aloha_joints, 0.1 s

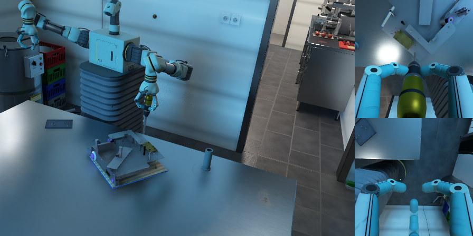R joints 121 70 -88 116 -125 148 -79, 356 -369 348, 0 0 -100, -34 -94 0, 36, tips 0 -26 133, 23 13 133, -22 13 133. L joints 97 79 -77 93 -139 138 -82, 409 527 263, 2 -2 -100, 71 -70 3, 28, tips 0 21 131, 18 -10 132, -20 -11 132. Torso joints 323. Base. Camera 1734 1353 1025, -80 -39 -46, -49 86 11
[1.694, 1.371, -1.347, 1.620, -2.432, 2.410, -1.431, 0.19, 0.000, 0.021, 0.131, 0.018, -0.010, 0.132, -0.020, -0.011, 0.132, 2.107, 1.217, -1.535, 2.017, -2.188, 2.575, -1.377, 0.25, 0.000, -0.026, 0.133, 0.023, 0.013, 0.133, -0.022, 0.013, 0.133, 0.323, 0.000, 0.000, 0.000]

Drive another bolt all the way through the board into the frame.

[1.650, 1.385, -1.364, 1.584, -2.468, 2.360, -1.386, 0.09, 0.000, 0.006, 0.122, -0.003, 0.001, 0.114, 0.003, 0.000, 0.114, 2.107, 1.218, -1.535, 2.017, -2.188, 2.575, -1.378, 0.25, 0.000, -0.026, 0.133, 0.023, 0.014, 0.133, -0.022, 0.013, 0.133, 0.324, 0.000, 0.000, 0.000]
